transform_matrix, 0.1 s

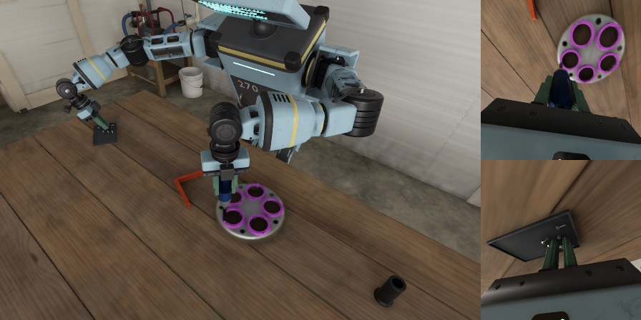R 469 -570 18, -32 30 -90, -70 -71 1, 10. L 584 180 189, 1 0 -100, -70 71 0, 33. Base. Camera 962 460 713, -63 -39 -67, -56 83 4
right matrix: 0.640 -0.700 -0.318 0.469 -0.632 -0.714 0.301 -0.570 -0.438 0.008 -0.899 0.018; gripper: 0.010
left matrix: -0.711 -0.703 0.005 0.584 -0.703 0.711 0.001 0.180 -0.005 -0.003 -1.000 0.189; gripper: 0.033
base: 0.000 0.000 0.000

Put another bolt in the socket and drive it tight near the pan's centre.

right matrix: 0.640 -0.700 -0.319 0.469 -0.632 -0.715 0.301 -0.569 -0.438 0.009 -0.899 0.017; gripper: 0.011
left matrix: -0.711 -0.703 0.005 0.584 -0.703 0.711 0.002 0.180 -0.005 -0.003 -1.000 0.191; gripper: 0.000
